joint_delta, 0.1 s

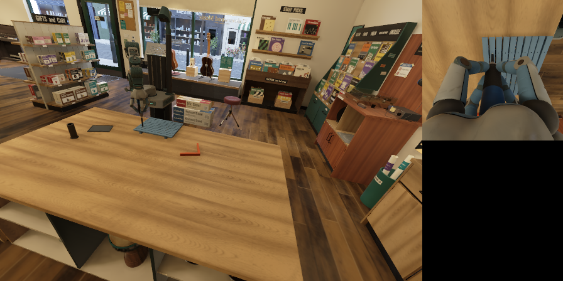R joints 3 -39 14 106 -1 60 -99, 517 214 177, -1 0 -100, -72 70 0, 25, tips 0 -23 156, 23 0 156, 0 22 156, -21 0 156. Torso joints 554. Base. Camera 1580 959 695, -84 -16 -51, -24 96 10

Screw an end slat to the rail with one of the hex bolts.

R500500500501500499500485t501517491i467498477m505477487r520498490
